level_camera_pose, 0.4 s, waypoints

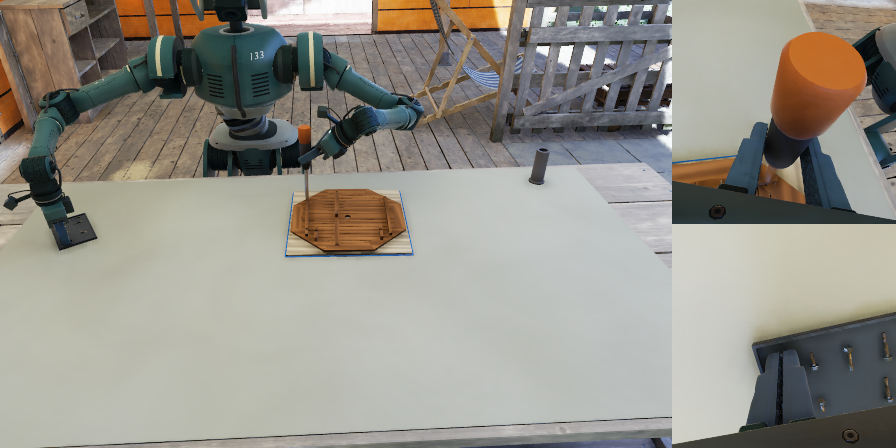R -728 778 1112, 1 100 0, -56 0 83, 2. L -92 630 1285, -77 59 25, 30 0 95, 29. Base. Camera 793, -1 55 83, 100 1 0
R318694528501600500444500583002 L477658571423559525530500595029 B500500500

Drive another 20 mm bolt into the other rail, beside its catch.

R318695528501600500444500583000 L477659571423559525530500595000
